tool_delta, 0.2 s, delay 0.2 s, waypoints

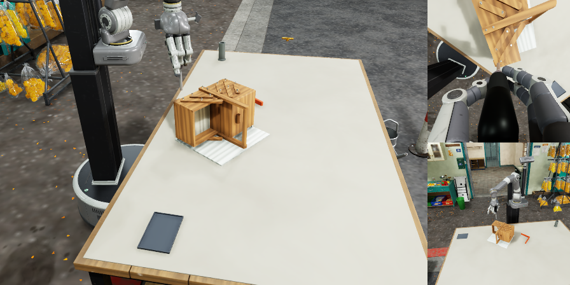R -136 510 1312, 1 100 1, 42 1 -91, 20, tips 0 -24 175, 30 15 177, 0 19 177, -30 95 176. Base. Camera 855, 0 55 84, 100 0 0

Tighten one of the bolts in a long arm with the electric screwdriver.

R496509497499500500486t500523491i500484493m500480491r500500500 B500500500
